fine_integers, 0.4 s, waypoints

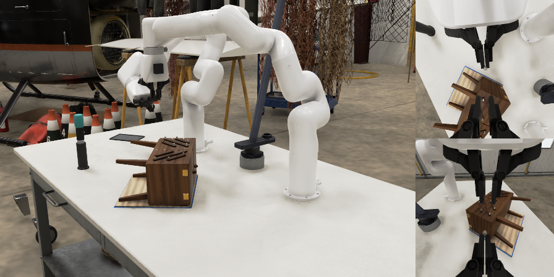R 310 -270 249, 8 92 -38, 100 -9 0, 2. L 322 -193 312, 0 0 -100, -98 18 0, 12. Camera 1191 1366 635, -56 -78 -27, -81 58 -2
30966,-26977,24938,-15637,-14357,-10510,172,32213,-19328,31172,-20149,24090,35,1211

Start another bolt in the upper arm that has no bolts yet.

30964,-26951,24927,-15648,-14333,-10525,0,31415,-24834,30712,-21218,23221,-61,1212
